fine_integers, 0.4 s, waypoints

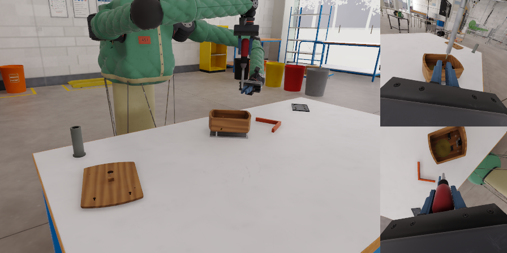R 614 256 363, 1 -1 -100, -69 -72 0, 35. L 607 284 170, 45 -89 -11, -89 -45 1, 10. Camera 1578 -706 477, -78 53 -34, 56 83 1
61429,25644,36296,29151,-11646,124,3541,60689,28406,16991,16456,-10009,14678,1018

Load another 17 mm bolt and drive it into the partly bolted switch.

64227,18903,35079,29173,-11661,12,89,60893,40568,14310,21910,-7543,14065,1027
